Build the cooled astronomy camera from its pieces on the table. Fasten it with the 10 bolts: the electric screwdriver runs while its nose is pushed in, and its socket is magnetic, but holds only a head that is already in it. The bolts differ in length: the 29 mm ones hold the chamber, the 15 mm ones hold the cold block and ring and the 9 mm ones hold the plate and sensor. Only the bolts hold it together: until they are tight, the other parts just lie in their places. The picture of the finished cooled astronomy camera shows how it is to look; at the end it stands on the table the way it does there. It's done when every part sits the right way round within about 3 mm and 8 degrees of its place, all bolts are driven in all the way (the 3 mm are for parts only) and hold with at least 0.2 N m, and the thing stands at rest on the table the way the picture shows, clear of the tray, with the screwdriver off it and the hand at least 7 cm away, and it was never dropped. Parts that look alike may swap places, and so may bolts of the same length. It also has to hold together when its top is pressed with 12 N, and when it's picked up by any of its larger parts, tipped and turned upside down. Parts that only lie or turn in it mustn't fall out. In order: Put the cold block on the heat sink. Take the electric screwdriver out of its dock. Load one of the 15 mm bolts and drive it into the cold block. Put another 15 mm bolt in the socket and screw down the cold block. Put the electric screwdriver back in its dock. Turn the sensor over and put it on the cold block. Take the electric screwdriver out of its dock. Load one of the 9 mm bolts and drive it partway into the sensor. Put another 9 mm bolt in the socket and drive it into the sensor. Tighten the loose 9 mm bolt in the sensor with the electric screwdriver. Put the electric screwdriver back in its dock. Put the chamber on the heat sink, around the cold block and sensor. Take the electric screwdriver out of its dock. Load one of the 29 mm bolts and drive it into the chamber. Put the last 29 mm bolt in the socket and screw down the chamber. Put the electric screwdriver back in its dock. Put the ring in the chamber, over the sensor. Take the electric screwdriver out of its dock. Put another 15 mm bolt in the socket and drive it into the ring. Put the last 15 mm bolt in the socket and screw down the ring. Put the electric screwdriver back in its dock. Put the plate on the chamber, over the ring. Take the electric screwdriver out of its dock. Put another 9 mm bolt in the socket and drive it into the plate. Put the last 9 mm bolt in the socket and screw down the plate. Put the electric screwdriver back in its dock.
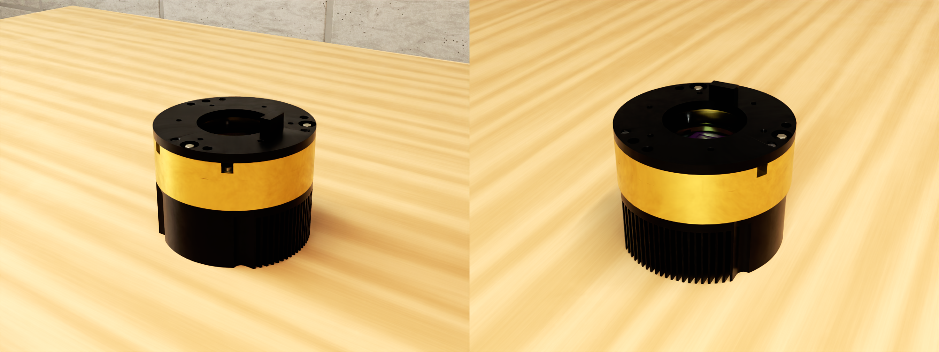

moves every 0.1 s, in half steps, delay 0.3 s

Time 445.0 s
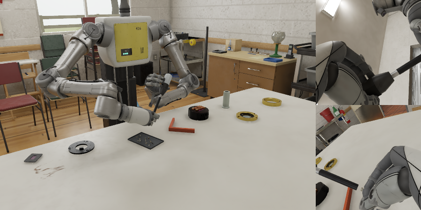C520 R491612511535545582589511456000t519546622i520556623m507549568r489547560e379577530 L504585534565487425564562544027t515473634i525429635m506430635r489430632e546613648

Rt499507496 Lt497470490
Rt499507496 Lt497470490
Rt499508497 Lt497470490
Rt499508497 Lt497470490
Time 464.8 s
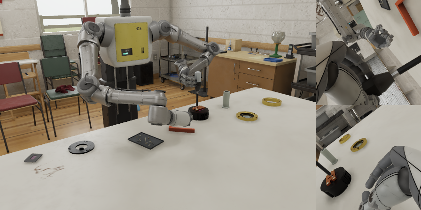C520 R526627541503543590599511492000t518539622i519563624m507547580r489544571e421587533 L550596588570512429572495570027t515473634i525429635m507429635r490430631e588571704

L498498500t502470490
L498500500t502470490
L498502498t502469490
L496504499t502469490
L496502499t502470490
L498502500t502470489
Lt502470489r499505499
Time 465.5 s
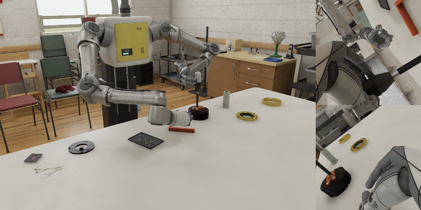C520 R526627541503543590599511492000t518539622i519563624m507547580r489544571e421587533 L550597588570512429572495570027t515473634i525429635m507429635r490430631e588572704

Lt502470490
Lt502470490m499509497
Lt502470490
Lt502470490
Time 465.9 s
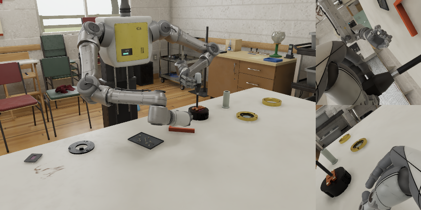C520 R526627541503543590599511492000t518539622i519563624m507547580r489544571e421587533 L550598588570512429572495570027t515472634i525429635m507429635r489430632e588572704

Lt502470490
Lt502470490
Lt502470490
Lt502470490r500506498
Lt502470490
Lt502470490
Lt502470490r500505499
Lt502470490
Lt502470490
Lt502470490r500506498
Lt502470490
Lt502470490
Lt502470490
Lt502470490
Lt502470490
Lt502470490
Lt502470490
Lt502470490
Lt502470490
Lt502470490
Lt502470490
Lt502470490
Lt502470490
Lt502470490
Lt502470490
Lt502470490
Lt502470490
L496500501t502470490
L496502501t502470490
L498504502t502470490
L498506502t502470490
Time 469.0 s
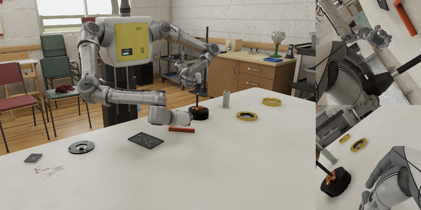C520 R526627541503543590599511492000t518539622i519563624m507547580r489544571e421587533 L550598588570512429572495570027t515473634i525429635m506429635r489430632e588572704

L498506502t502470490
L496506501t502470490
L496504501t502470490m500508497
L498504502t502469490
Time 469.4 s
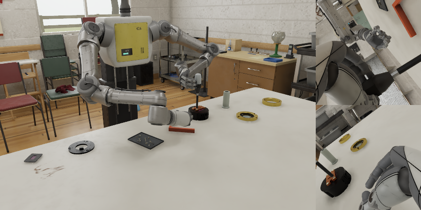C520 R526627541503543590599511492000t518539622i519563624m507547580r489544571e421587533 L550600588570512429572495570027t515473634i525429635m506429635r489430632e587573705

L500504500t502469490
Lt502469490
Lt502469489
L498504502t502469489
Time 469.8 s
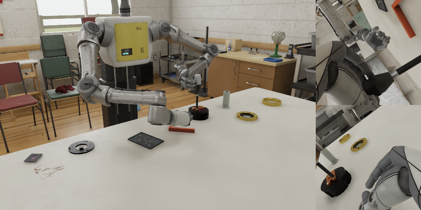C520 R526626542503543590599511492000t518539622i519563624m507547580r489544571e421587533 L550600588570512429572495570027t515473634i525429635m506429635r489430632e587573705

Lt502469489
Lt502469489
Lt502469489
Lt502469489
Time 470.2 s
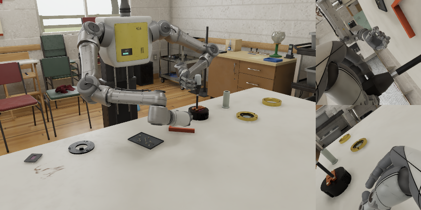C520 R526626542503543590599511492000t518539622i519563624m507547580r489544571e421587533 L550601588570512429572495570027t515473634i525429635m506429635r489430632e587574705

Lt502469489
L498504502t502469489
Lt502469489
Lt502469489
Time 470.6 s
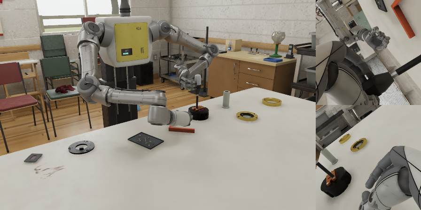C520 R526626542503543590599511492000t518539622i519563624m507547580r489544571e421587533 L550601588570512429572495570027t515473634i525429635m506429635r489430632e587574705

Lt502469489
Lt502469489
Lt502469489
Lt502469489
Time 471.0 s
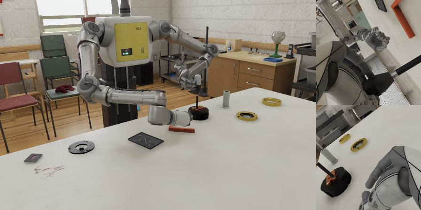C520 R526626542503543590599511492000t518539622i519563624m507547580r489544571e421587533 L550601588570512429572495570027t515473634i525429635m506429635r489430632e587574705

Lt502469489
Lt502469489
Lt502469489
Lt502469489
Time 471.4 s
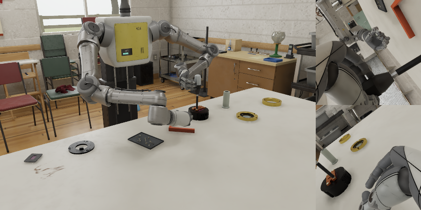C520 R526626542503543590599511492000t518539622i519563624m507547580r489544571e421587533 L550601588570512429572495570027t515473634i525429635m506429635r489430632e587574705

Lt502469489
L498504500t502469489
Lt502469489
Lt502469489
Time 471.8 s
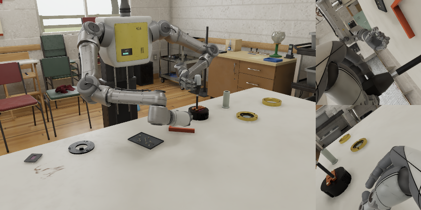C520 R526626542503543590599511492000t518539622i519563624m507547580r489544571e421587533 L550601588570512429572495570027t515473634i525429635m506429635r489430632e587574705

Lt502469489
Lt502469489
Lt502469489
L498504502t502469489
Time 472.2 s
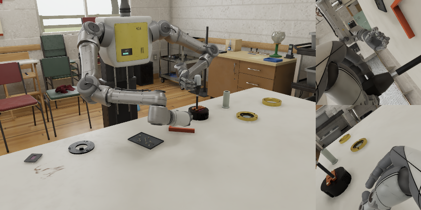C520 R526626542503543590599511492000t518539622i519563624m507547580r489544571e421587533 L550601588570512429572495570027t515473634i525429635m506429635r489430632e587574705

Lt502469489
Lt502469489
Lt502469489
Lt502469489
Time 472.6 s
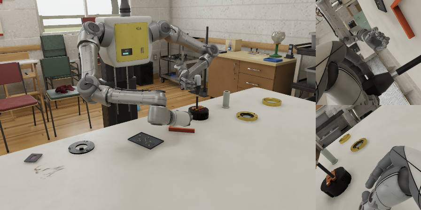C520 R526626542503543590599511492000t518539622i519563624m507547580r489544571e421587533 L550601588570512429572495570027t515473634i525429635m506429635r489430632e587574705

Lt502469489
L500504502t502469489
Lt502469489
Lt502469489
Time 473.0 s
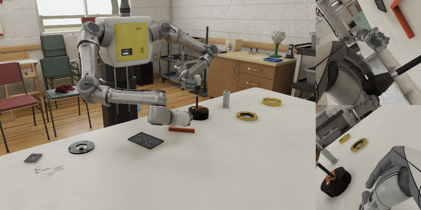C520 R526626542503543590599511492000t518539622i519563624m507547580r489544571e421587533 L550601588570512429572495570027t515473634i525429635m506429635r489430632e586574705

Lt502469489
Lt502469489
Lt502469489
Lt502469489
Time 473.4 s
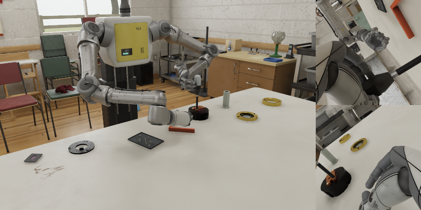C520 R526626542503543590599511492000t518539622i519563624m507547580r489544571e421587533 L550601588570512429572495570027t515473634i525429635m506429635r489430632e586574705

Lt502469489
Lt502469489
Lt502469489
Lt502469489
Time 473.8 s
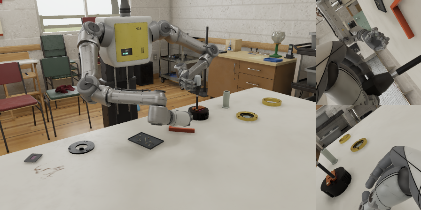C520 R526626542503543590599511492000t518539622i519563624m507547580r489544571e421587533 L550601588570512429572495570027t515473634i525429635m506429635r489430632e586574705

Lt502469489
Lt502469489
Lt502469489
Lt502469489
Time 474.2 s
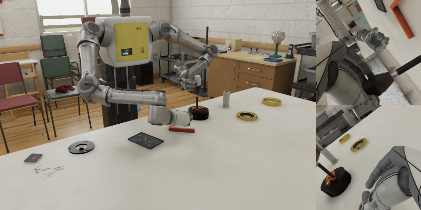C520 R526626542503543590599511492000t518539622i519563624m507547580r489544571e421587533 L550602588570512429572495570027t515473634i525429635m506429635r489430632e586574705

Lt502469489
Lt502469489
Lt502469489
Lt502469489
Lt502469489
Lt502469489
Lt502469489
Lt502469489
Lt502469489
Lt502469489
Lt501469489
Lt501469489
Lt501469489
Lt501469489
Lt501469489
Lt501469489
Lt501469489
Lt501469489
Lt501469489r501506498
L500504502t501469489
L500506502t501469489r501505498
Lt501469489
Lt501469489
Lt501469489
L498504500t501469489r500504499
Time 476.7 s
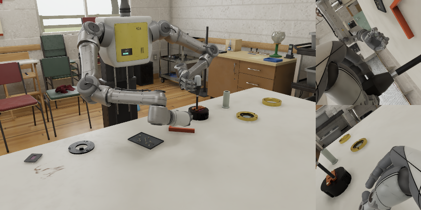C520 R526626542503543590599511492000t518539622i519563624m507547580r489544571e421587533 L550602588570511429572495570027t515473634i525429635m506429635r490430631e586574705

L498506502t501469489
Lt501469489
L500504502t502469489r500505499
Lt502469489
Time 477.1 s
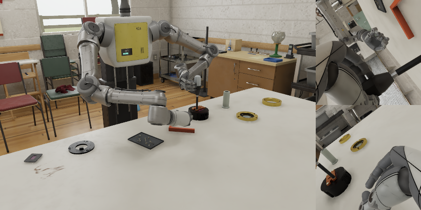C520 R526626542503543590599511492000t518539622i519563624m507547580r489544571e421587533 L550602588570511429572495570027t515473634i525429635m506429635r490430631e586575705

Lt502470489
Lt502470489
Lt502470489e464544535
L498504502502500502500t501471490r500507498
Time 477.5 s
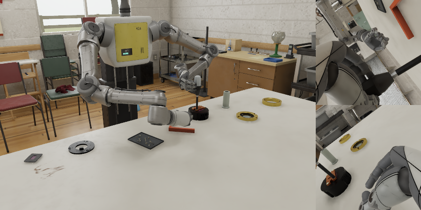C520 R526626542503543590599511492000t518539622i519563624m507547580r489544571e421587533 L550602588570511429572495570027t515473634i525429635m506429635r490430632e586574705

Lt501472491m499510496
Lt501471491
L500506500t501470490r500506498
Lt502469490m500508497
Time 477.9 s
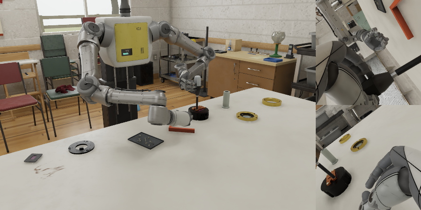C520 R526626542503543590599510492000t518539622i519563624m507547580r489544571e421587533 L550602588570512429571495570027t515472633i525429635m506429635r490429632e582580709

L498506502t502469489
Lt502469489
Lt502469489r500504499
Lt502469489
